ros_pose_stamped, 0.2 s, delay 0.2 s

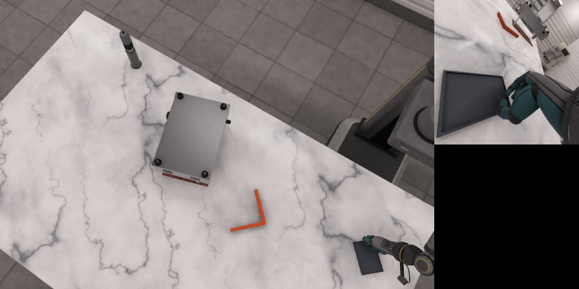R 532 24 771, -1 -1 -100, -12 -99 1, 3, tips 15 28 91, 15 51 92, 6 37 62. Base. Camera 873 -411 2072, -27 -17 -95, -54 84 0
pose: {position: {x: 0.5319, y: 0.0243, z: 0.7711}, orientation: {x: 0.998, y: -0.062, z: -0.002, w: 0.006}}
gripper: {position: 0.0032}
thumb: {thumb_x: 0.0148, thumb_y: 0.0279, thumb_z: 0.0906}
index: {index_x: 0.0150, index_y: 0.0507, index_z: 0.0918}
middle: {middle_x: 0.0055, middle_y: 0.0367, middle_z: 0.0623}
base: {forward: 0.0000, left: 0.0000, turn_left: 0.000}

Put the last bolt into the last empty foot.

pose: {position: {x: 0.5340, y: 0.0244, z: 0.7641}, orientation: {x: 0.998, y: -0.058, z: -0.001, w: 0.002}}
gripper: {position: 0.0027}
thumb: {thumb_x: 0.0149, thumb_y: 0.0287, thumb_z: 0.0905}
index: {index_x: 0.0147, index_y: 0.0506, index_z: 0.0917}
middle: {middle_x: 0.0055, middle_y: 0.0367, middle_z: 0.0625}
base: {forward: 0.0000, left: 0.0001, turn_left: 0.000}
